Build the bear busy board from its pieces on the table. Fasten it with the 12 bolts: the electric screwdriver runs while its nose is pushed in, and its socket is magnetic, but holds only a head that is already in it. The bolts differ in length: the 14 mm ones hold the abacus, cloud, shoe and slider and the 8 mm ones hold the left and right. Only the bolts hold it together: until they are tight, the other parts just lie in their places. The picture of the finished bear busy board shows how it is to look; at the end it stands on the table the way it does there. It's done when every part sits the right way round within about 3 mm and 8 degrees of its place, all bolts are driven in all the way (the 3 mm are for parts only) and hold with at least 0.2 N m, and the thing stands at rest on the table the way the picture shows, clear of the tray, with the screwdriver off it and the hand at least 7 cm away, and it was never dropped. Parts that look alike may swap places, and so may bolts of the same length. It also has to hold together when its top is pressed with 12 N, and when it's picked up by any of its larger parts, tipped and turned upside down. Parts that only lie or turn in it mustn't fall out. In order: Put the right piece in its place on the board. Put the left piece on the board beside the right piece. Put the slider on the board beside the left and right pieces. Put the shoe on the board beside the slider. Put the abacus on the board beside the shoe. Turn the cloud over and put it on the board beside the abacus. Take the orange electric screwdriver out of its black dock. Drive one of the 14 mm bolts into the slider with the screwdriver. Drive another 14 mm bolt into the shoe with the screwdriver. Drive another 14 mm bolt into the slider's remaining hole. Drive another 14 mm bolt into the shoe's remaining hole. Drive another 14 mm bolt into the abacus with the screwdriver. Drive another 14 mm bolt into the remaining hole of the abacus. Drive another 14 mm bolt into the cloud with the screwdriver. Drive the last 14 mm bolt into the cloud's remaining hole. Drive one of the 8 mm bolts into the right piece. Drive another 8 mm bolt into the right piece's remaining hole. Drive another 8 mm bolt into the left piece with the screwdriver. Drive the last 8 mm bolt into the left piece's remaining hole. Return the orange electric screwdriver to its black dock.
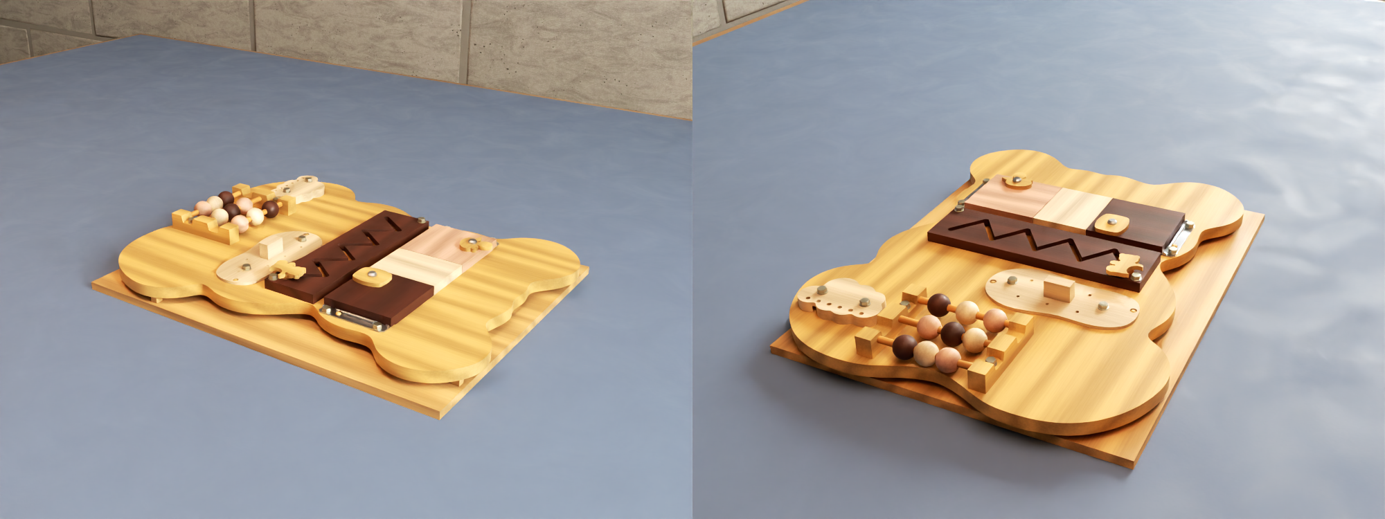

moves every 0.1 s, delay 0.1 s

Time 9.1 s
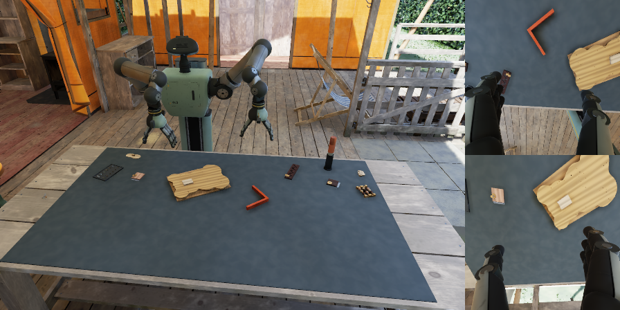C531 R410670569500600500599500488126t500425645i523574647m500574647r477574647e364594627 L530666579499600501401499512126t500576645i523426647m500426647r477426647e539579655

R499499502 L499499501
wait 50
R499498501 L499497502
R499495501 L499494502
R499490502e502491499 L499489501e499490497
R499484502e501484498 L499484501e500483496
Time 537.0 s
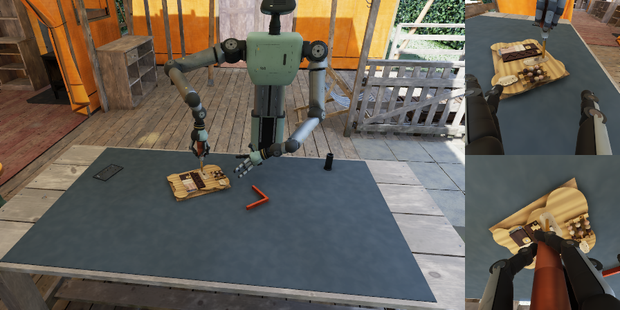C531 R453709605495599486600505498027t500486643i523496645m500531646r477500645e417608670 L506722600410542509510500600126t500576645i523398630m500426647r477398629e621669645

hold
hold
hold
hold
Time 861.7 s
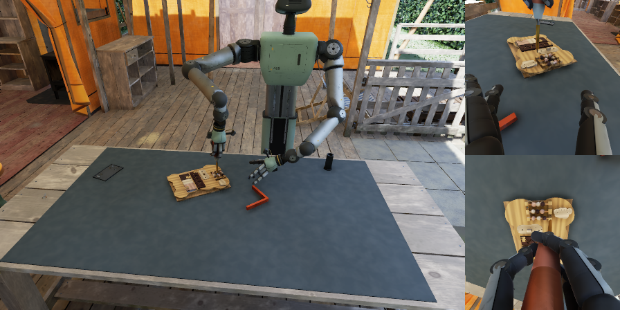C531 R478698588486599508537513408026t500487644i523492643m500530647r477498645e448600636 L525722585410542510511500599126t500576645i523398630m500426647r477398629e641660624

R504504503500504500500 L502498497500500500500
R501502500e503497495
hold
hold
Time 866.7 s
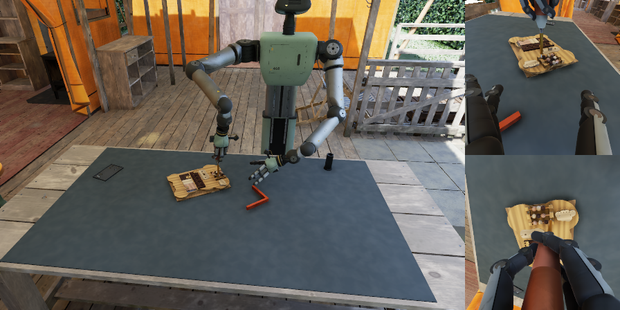C531 R480702586481597517533523408026t500487644i523492643m500530647r477498645e456600626 L526722584410542510511500599126t500576645i523398630m500426647r477398629e641659624

R503504496504500502500
R501501500e508496492
R500501503r500497499 Le498501498
R502501501e504496495
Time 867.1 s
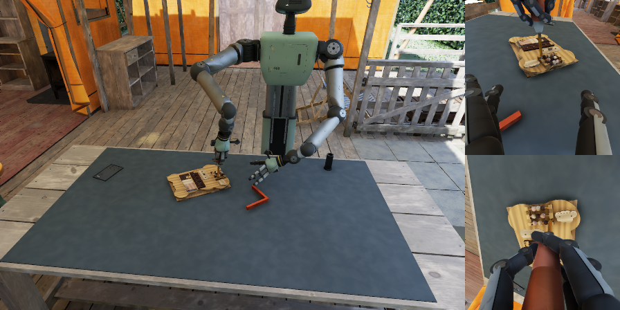C531 R480704585480596521532526409026t500487643i523492643m500530647r477498645e460599622 L526722584410542510511500599126t500576645i523398630m500426647r477398629e641659624

R502500500
R502500498e506495494
hold
R501499501e504495496
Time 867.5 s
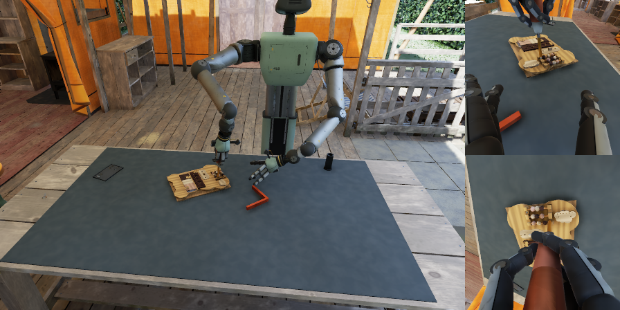C531 R480704584480596521532527409026t500487643i523492643m500530647r477498645e461597620 L526722584410542510511500599126t500576645i523398630m500426647r477398629e641659624

Le498501498
R501499503e501495498
R499499506497500499500r500497498e494492504 Le499501498
R498500510494500498500
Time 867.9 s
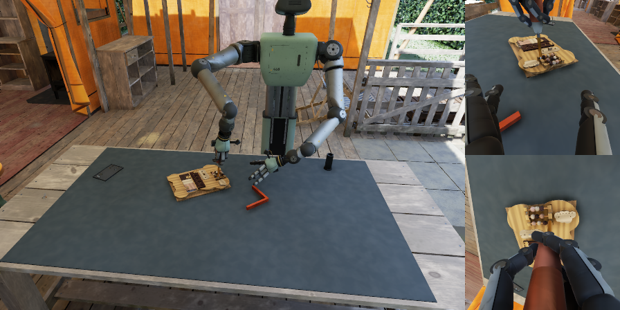C531 R480704585480596519533525409026t500487643i523492643m500530647r477498645e460594621 L526722584410542510511500599126t500576645i523398630m500426647r477398629e642660624

R496501514491500497500e478495521
R495501515491500496500
R497500510495500497500
hold
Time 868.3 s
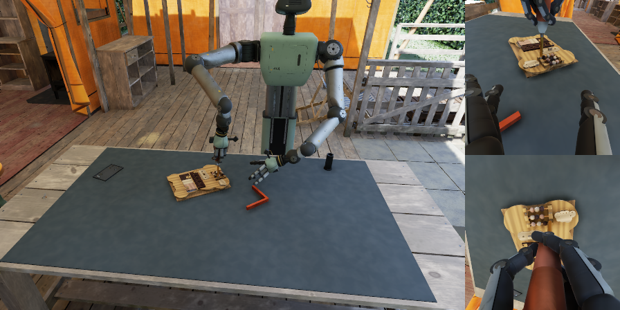C531 R479704589485598508533513407026t500487643i523492643m500531647r477498645e451592630 L526722584410542510511500599126t500576645i523398630m500426647r477398629e641660624

R502500500500500500500
hold
hold
hold
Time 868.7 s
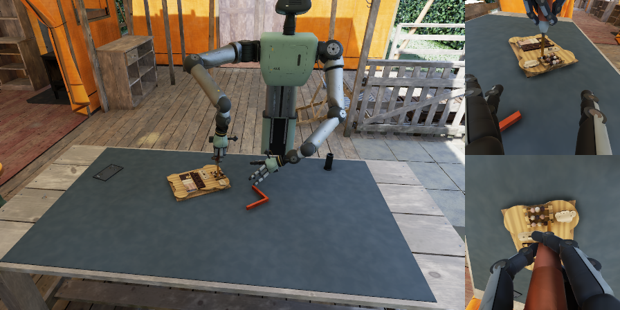C531 R479704589484598508533513407026t500487643i523492643m500530647r477498645e451592630 L526722584410542510511500599126t500576645i523398630m500426647r477398629e641660624

hold
hold
hold
hold
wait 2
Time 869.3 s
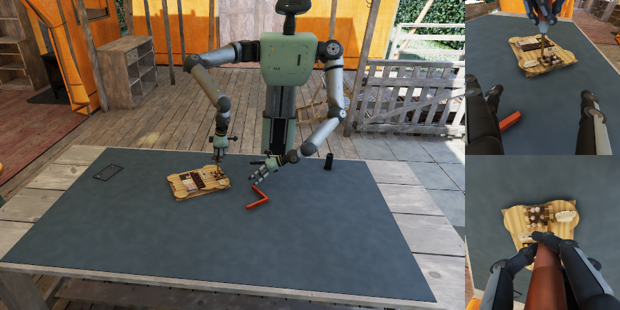C531 R479704589485598508533513407026t500487643i523492643m500530647r477498645e451592630 L526722584410542510511500599126t500576645i523398630m500426647r477398629e641660624

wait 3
Rr500498500
hold
Rr500498499
Rr500497498
hold
Rr500497499
hold
hold
Rt500523487
hold
hold
R501499501
R501497501
R501495501
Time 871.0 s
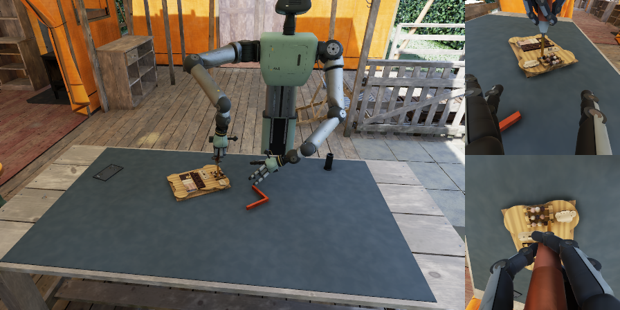C531 R479704589485598508533513407026t500487643i523492643m500531647r477498645e451592630 L526722584410542510511500599126t500576645i523398630m500426647r477398629e641660624

R502494500
hold
hold
R501497501
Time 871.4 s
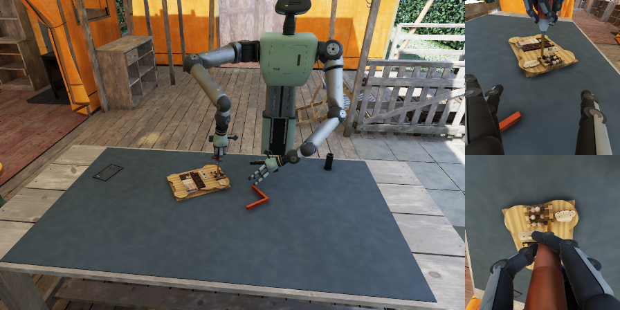C531 R479703589485598508533513407026t500487643i523492643m500531647r477498645e451591630 L526722584410542510511500599126t500576645i523398630m500426647r477398629e641660624

hold
hold
hold
hold
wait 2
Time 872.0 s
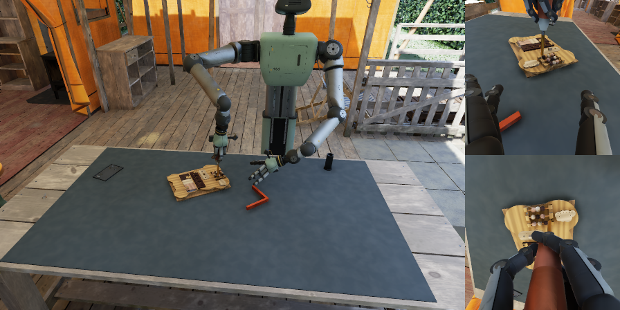C531 R479703589485598508533513407026t500487643i523492643m500531647r477498645e451591630 L526722584410542510511500599126t500576645i523398630m500426647r477398629e641660624

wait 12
Rr500496498
hold
hold
hold
Ri500498499
Rt500522488r500497499
hold
hold
hold
Rr500496498
hold
hold
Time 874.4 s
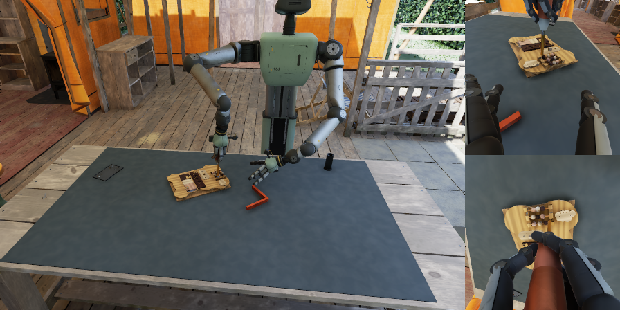C531 R479703589485598508533513407026t500487643i523492643m500531647r477498645e451591630 L526722584410542510511500599126t500576645i523398630m500426647r477398629e641660624

R502498499501500501500
R503497494503500501500
R504497490506500501500
R505498489507500503500
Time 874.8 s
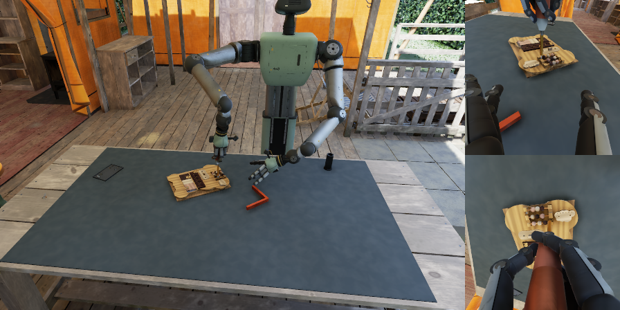C531 R479703587484598513533518407026t500487643i523492643m500531647r477498645e455592626 L526722584410542510511500599126t500576645i523398630m500426647r477398629e641660624

R505500492506500503500
R503501497
R500501501
R500501502500500500500
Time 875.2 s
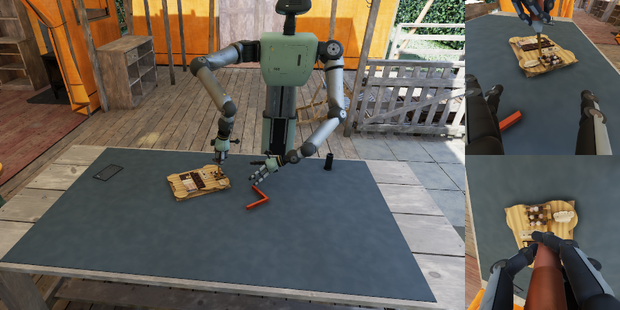C531 R480704584481596519532524409026t500487643i523492643m500531647r477498645e460593621 L526722584410542510511500599126t500576645i523398630m500426647r477398629e641660624

R501500501
R502499499
hold
hold
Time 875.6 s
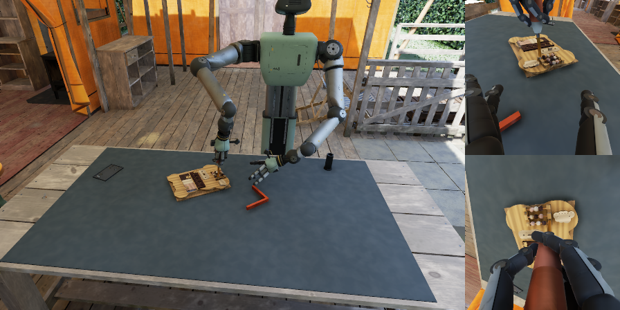C531 R480704584481596519533525409026t500487643i523492643m500531647r477498645e461593620 L526722584410542510511500599126t500576645i523398630m500426647r477398629e641660624

hold
R501497501
R501497503498500500500
R499498507495500499500
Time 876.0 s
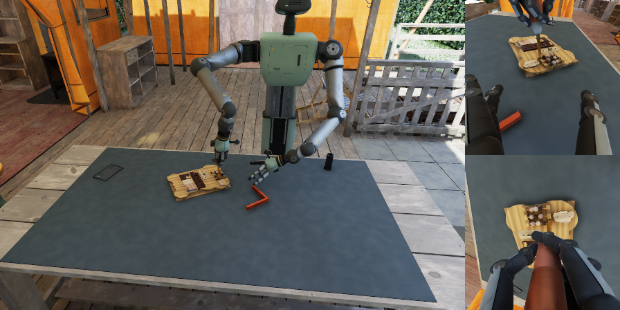C531 R480704584481597518533524408026t500487643i523492643m500531647r477498645e460593621 L526722584410542510511500599126t500576645i523398630m500426647r477398629e641660624

R498499510493500498500
R497498512491500497500
R497497511492500497500r500497499
R499497506495500498500
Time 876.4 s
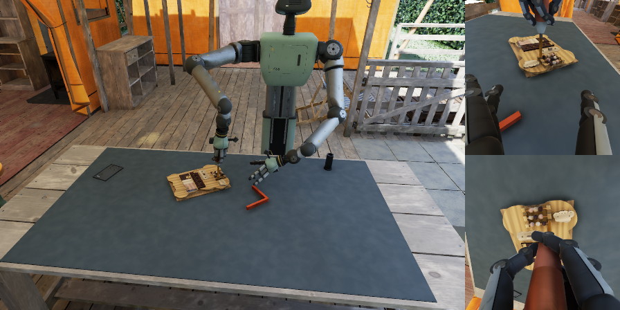C531 R479704588485599507533512406026t500487643i523492643m500531647r477498645e451592630 L526722584410542510511500599126t500576645i523398630m500426647r477398629e641660624

hold
hold
Rr500496498
hold
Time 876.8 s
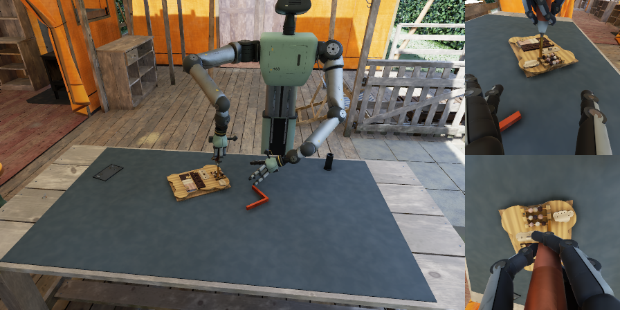C531 R479704588486599506533510406026t500487643i523492643m500531647r477498645e450592631 L526722584410542510511500599126t500576645i523398630m500426647r477398629e641660624

hold
hold
hold
R501498501m500466488
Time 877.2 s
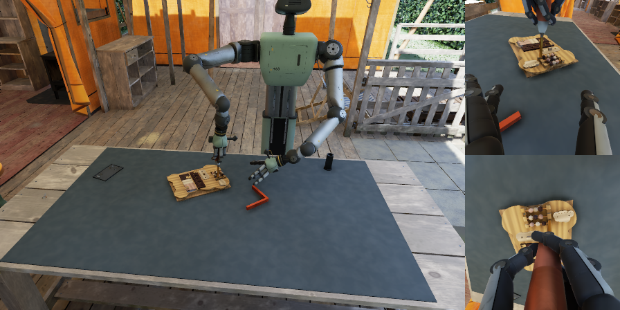C531 R479704589486599506533510406026t500487643i523492643m500531647r477498645e450592631 L526722584410542510511500599126t500576645i523398630m500426647r477398629e641660624

hold
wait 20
R501500501
R501502501
R501503501t500522489
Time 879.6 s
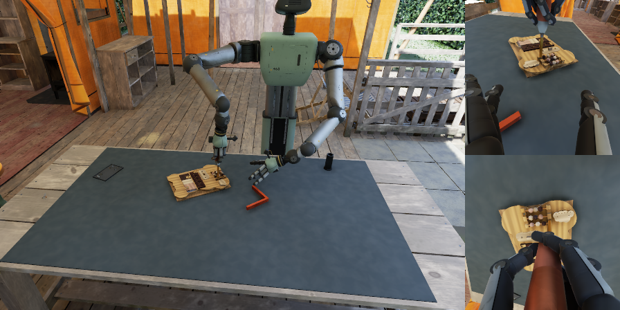C531 R479705589486599506533510406026t500487643i523492643m500531647r477498645e450593631 L526722584410542510511500599126t500576645i523398630m500426647r477398629e641660624

R501503501
R502504501
R502504501
R501504501r500497499
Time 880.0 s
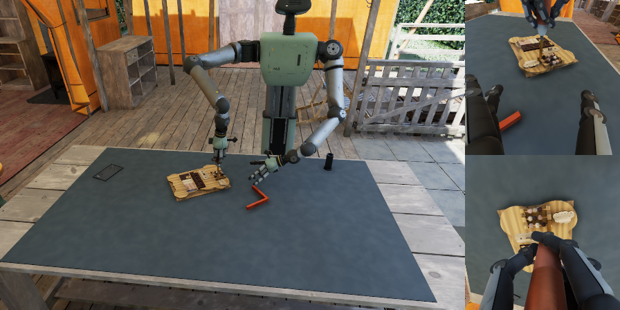C531 R479707588486599506533510406026t500487643i523492643m500530647r477498645e451594631 L526722584410542510511500599126t500576645i523398630m500426647r477398629e641660624

hold
hold
hold
R500503501r500497498
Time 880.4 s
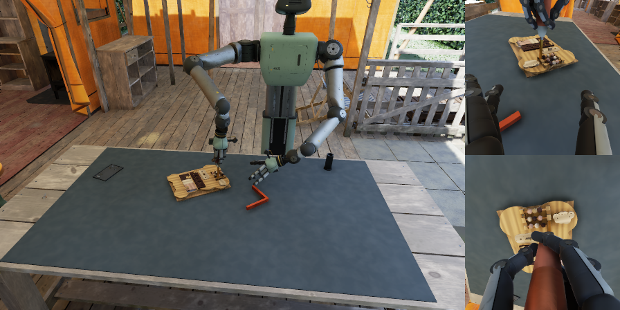C531 R479707588486599506533510406026t500487643i523492643m500530647r477498645e451594631 L526722584410542510511500599126t500576645i523398630m500426647r477398629e641660624

hold
hold
R501503502
Rr500498499
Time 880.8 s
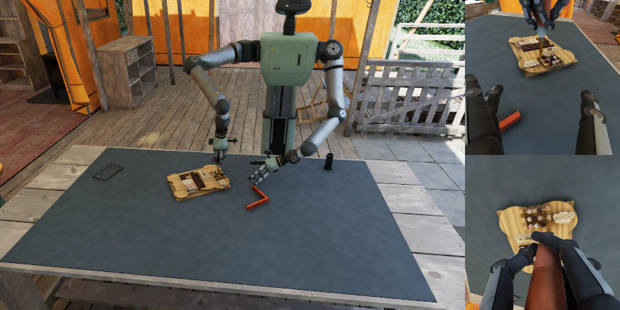C531 R479707588486599506533510406026t500487643i523492643m500530647r477498644e451594631 L526722584410542510511500599126t500576645i523398630m500426647r477398629e641660624

hold
hold
R500503501
hold
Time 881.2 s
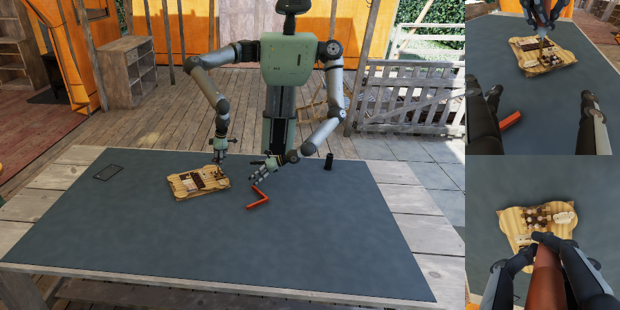C531 R479708588486599506533510406026t500487643i523492643m500530647r477498644e451594631 L526722584410542510511500599126t500576645i523398630m500426647r477398629e641660624

hold
hold
R500503502
hold
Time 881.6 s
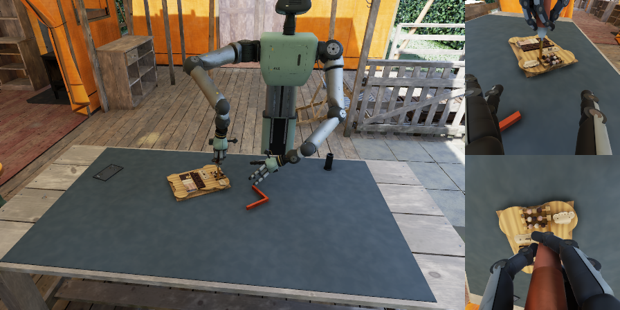C531 R479708588486599506533510406026t500487643i523492643m500530647r477498644e451594631 L526722584410542510511500599126t500576645i523398630m500426647r477398629e641660624

hold
R501503501
hold
R500503502
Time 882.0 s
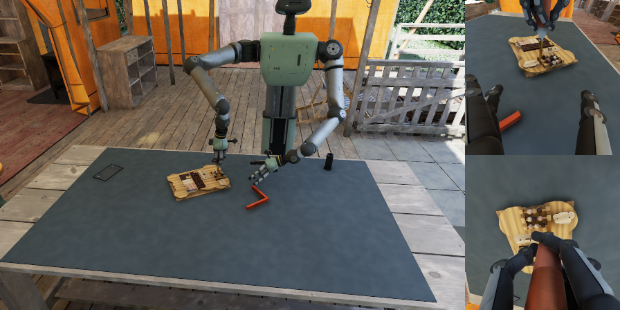C531 R479708588486599506533510406026t500487643i523492643m500530647r477498644e451595630 L526722584410542510511500599126t500576645i523398630m500426647r477398629e641660624

R500503502
hold
hold
R500504501
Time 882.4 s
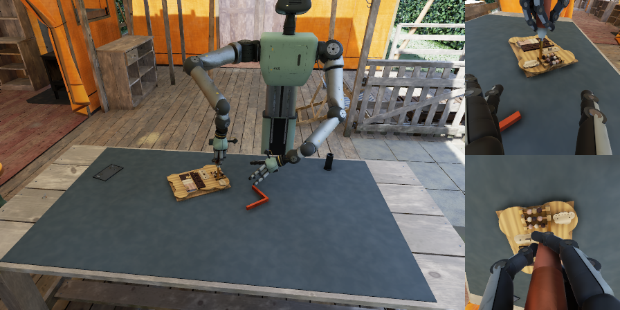C531 R479708588486599506533510406026t500487643i523492643m500530647r477498644e451595631 L526722584410542510511500599126t500576645i523398630m500426647r477398629e641660624

hold
hold
R500503502m500466487
Rr500498500
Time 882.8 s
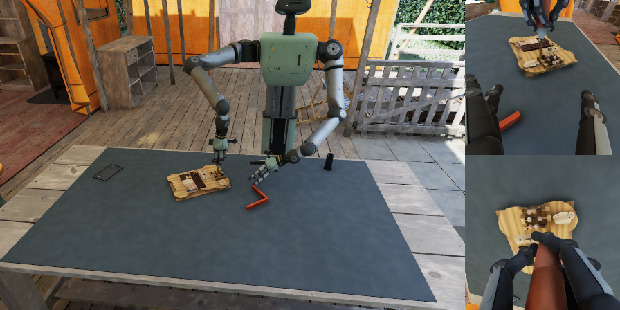C531 R479708588486599506533510406026t500487643i523492643m500530647r477498644e451595630 L526722584410542510511500599126t500576645i523398630m500426647r477398629e641660624

hold
R501503502
hold
R500504502
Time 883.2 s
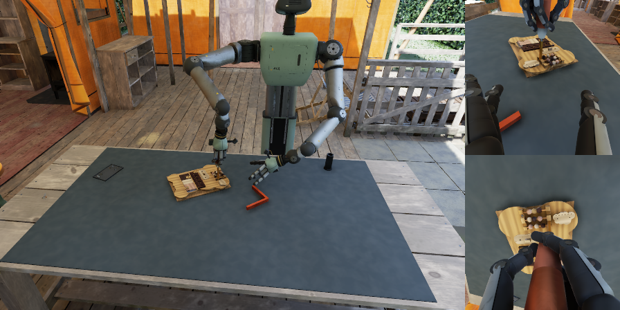C531 R479708588486599506533510406026t500487643i523492643m500530647r477498645e451595630 L526722584410542510511500599126t500576645i523398630m500426647r477398629e641660624

hold
Rr500497498
hold
hold
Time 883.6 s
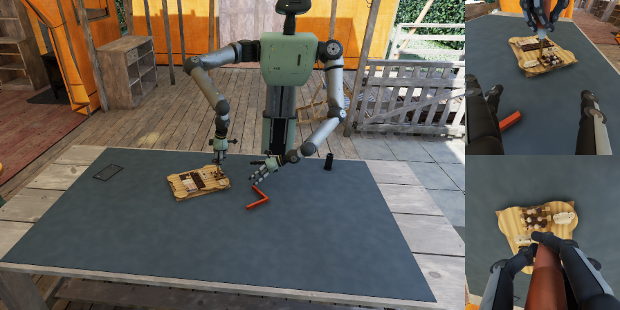C531 R479709588486599506533510406026t500487643i523492643m500530647r477498645e451595631 L526722584410542510511500599126t500576645i523398630m500426647r477398629e641660624

Rr500498499
hold
hold
hold
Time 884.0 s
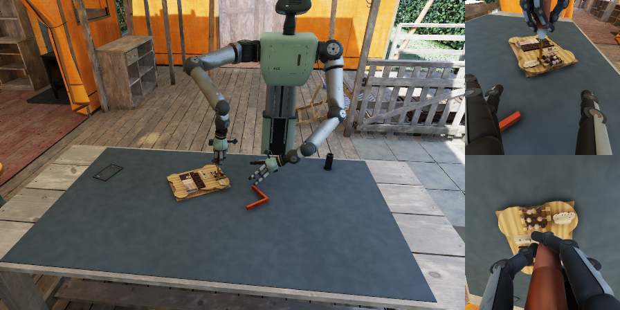C531 R479709588486599506533510406026t500487643i523492643m500530647r477498645e451595631 L526722584410542510511500599126t500576645i523398630m500426647r477398629e641660624

R501504501
Ri500501500
Rt500522488i500499500
R500503502i500499500r500499500
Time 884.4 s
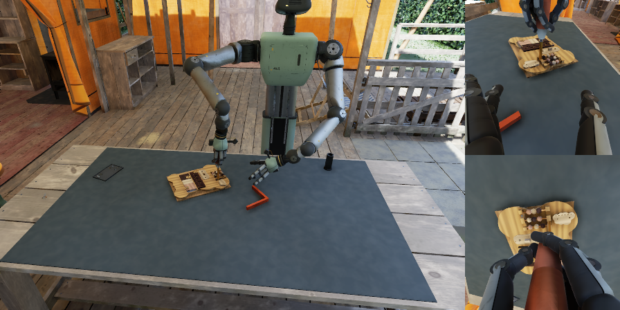C531 R479709588486599506534510406026t500487643i523492643m500530647r477497645e451595630 L526722584410542510511500599126t500576645i523398630m500426647r477398629e641660624

hold
R500504502
Ri500499499
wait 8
Re495579533
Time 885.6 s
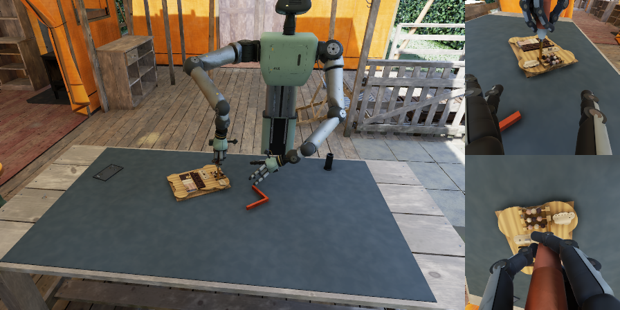C531 R479709588486599505533510406026t500487643i523491643m500530647r477497645e451595631 L526722584410542510511500599126t500576645i523398630m500426647r477398629e641660624

hold
Rt500524486i500493495m500471492r500490493
hold
R495503504m500470492r500491494
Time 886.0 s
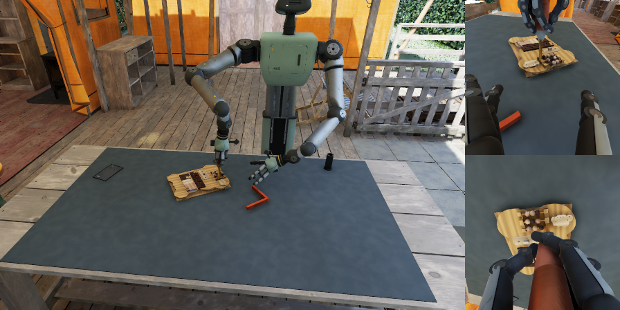C531 R479709588486599506533510406026t500487643i523491642m500531647r477495643e449614639 L526722584410542510511500599126t500576645i523398630m500426647r477398629e641660624

Ri500495497m500469492r500496498
Rr500497499
Rm500469491
hold
hold
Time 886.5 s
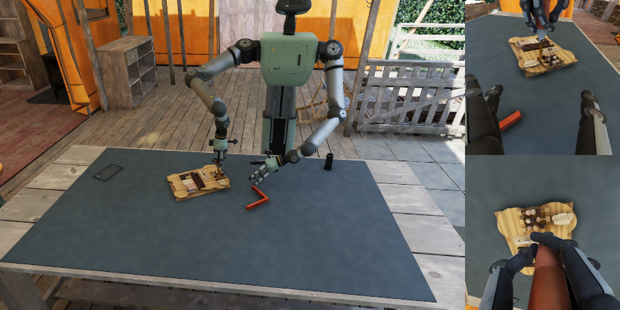C531 R479709588487599505534509406026t500487643i523490641m500531648r477494642e449614640 L526722584410542510511500599126t500576645i523398630m500426647r477398629e641660624

hold
Rt500519490i500498499m500473493r500499500
Rt500514494i500501502m500476495r500503502
Rt500508497i500504503m500479496r500506503
R499503502501500500500t500505498i500504503m500480496r500506503
R498503502500500499500t500504499i500504502m500481497e500497498
R498503503499500499500t500502499m500482496r500506502
R499503503499500498500t500502500i500504502m500483497e497495502
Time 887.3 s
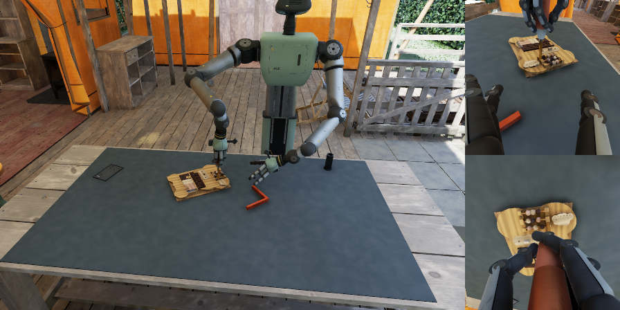C531 R479709588489599504534508406028t500486643i523493644m500531648r477497644e448613641 L526722584410542510511500599126t500576645i523398630m500426647r477398629e641660624

R500503503499500497500t500501500i500505502r500507503
R500503503499500496500m500485497r500504502e496495504
R500503503499500496500
R500503502499500496500t500501500m500487498
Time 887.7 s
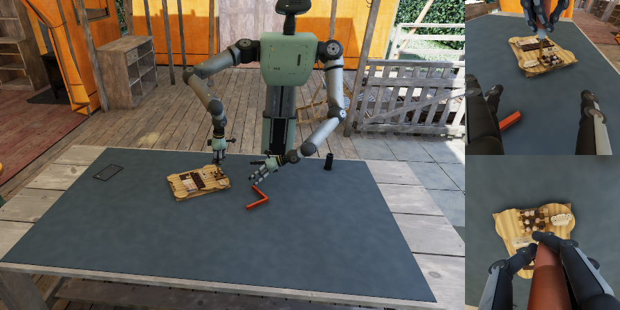C531 R478709588493600502534504406028t500484644i523493644m500530648r477500646e445610643 L526722584410542510511500599126t500576645i523398630m500426647r477398629e641660624

R501502502499500496500i500505502
R502502502500500496500r500503501
Ri500503501m500489498e500498499
hold
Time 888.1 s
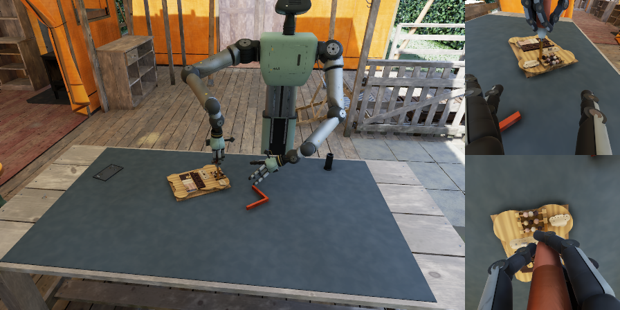C531 R478709588498600501534501406028t500483644i523495645m500528648r477500645e444609645 L526722584410542510511500599126t500576645i523398630m500426647r477398629e641660624

hold
hold
hold
hold
